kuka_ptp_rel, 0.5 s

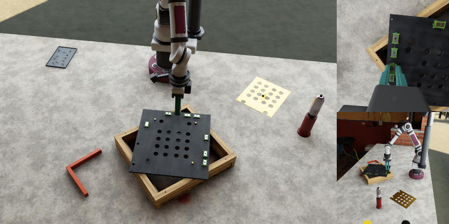R joints -15 24 121 -12 41 -86, 324 85 98, 0 -1 -100, 100 3 0, 12. Camera 1135 169 966, -67 -10 -73, -15 99 0

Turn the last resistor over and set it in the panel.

PTP_REL {A1 0.00, A2 0.82, A3 0.13, A4 0.29, A5 -1.12, A6 0.33}
GRIP(0.0)
